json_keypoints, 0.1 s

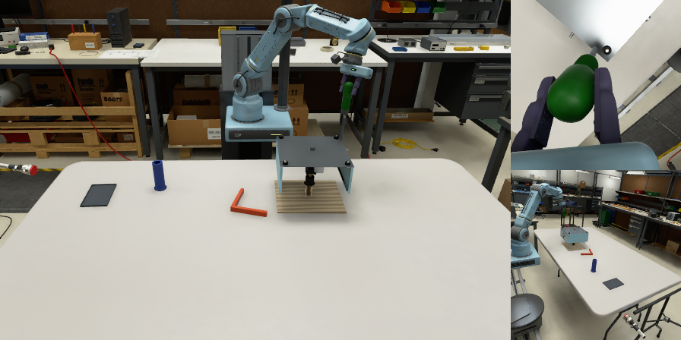R 555 328 391, 28 -26 -93, -65 -76 1, 34. Base. Camera 1881 -39 811, -87 4 -49, 4 100 1
{"arm": {"points": [520.8, 358.8, 501.8, 572.3, 348.8, 390.5, 536.9, 307.4, 391.1]}, "base": [0.0, 0.0, 0.000]}

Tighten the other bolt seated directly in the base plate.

{"arm": {"points": [517.9, 357.0, 502.6, 559.8, 335.2, 391.8, 546.5, 319.7, 391.7]}}
